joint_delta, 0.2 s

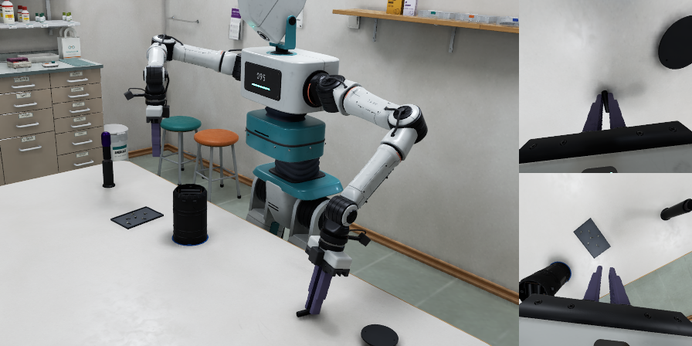R joints 104 43 -106 108 -82 81 94, 437 -183 214, 0 0 -100, -51 -86 0, 17. L joints 59 88 -95 85 -83 42 -17, 374 578 20, 22 -3 -98, 17 99 0, 13. Torso joints 398. Base. Camera 1179 1447 805, -55 -76 -35, -82 57 4

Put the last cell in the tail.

L508509510520483517498487 B500500500
